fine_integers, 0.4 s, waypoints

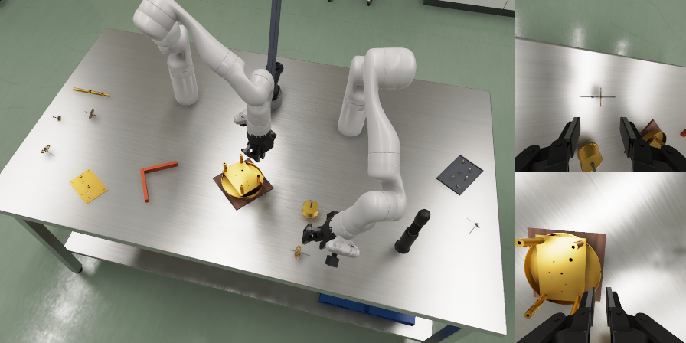R 351 48 116, 0 0 -100, -80 60 0, 14. L 616 285 120, -3 -41 -91, 13 -91 40, 50. Camera 1139 258 1235, -54 -15 -83, -25 97 -1
35144,4775,11580,14054,-28096,-31,1400,61619,28451,11994,27184,1732,-754,5038

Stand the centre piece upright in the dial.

35082,4735,11591,13950,-28125,34,1400,62009,28551,11794,27135,1845,-734,5038
